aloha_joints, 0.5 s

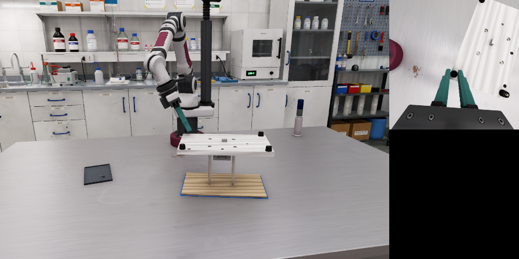R joints 23 24 104 3 78 30, 353 -47 185, -2 43 -90, 100 4 0, 18. Camera 1274 -168 449, -95 15 -28, 16 99 -1
[0.399, 0.416, 1.815, 0.057, 1.355, 0.516, 0.22]

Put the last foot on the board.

[0.398, 0.424, 1.822, 0.065, 1.334, 0.520, 0.00]
